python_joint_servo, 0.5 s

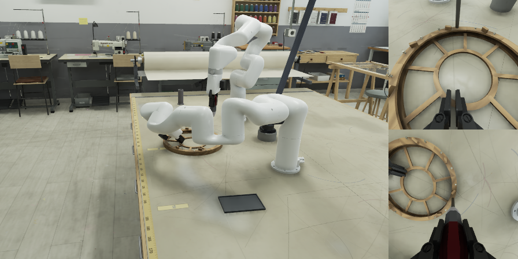R joints 17 -30 28 148 14 60 69, 284 -93 194, 2 -1 -100, -56 -83 0, 32. L joints -24 86 78 84 -39 82 -99, 481 5 34, -61 -36 -70, -50 87 0, 7. Camera 728 1462 645, -20 -91 -35, -98 21 2
right.servo_j([0.297, -0.527, 0.492, 2.579, 0.252, 1.042, 1.199])
right.gripper.move(0.032)
left.servo_j([-0.422, 1.499, 1.358, 1.472, -0.677, 1.438, -1.731])
left.gripper.move(0.007)

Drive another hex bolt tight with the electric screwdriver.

right.servo_j([0.293, -0.520, 0.491, 2.566, 0.248, 1.058, 1.200])
right.gripper.move(0.000)
left.servo_j([-0.422, 1.504, 1.346, 1.475, -0.686, 1.429, -1.733])
left.gripper.move(0.008)
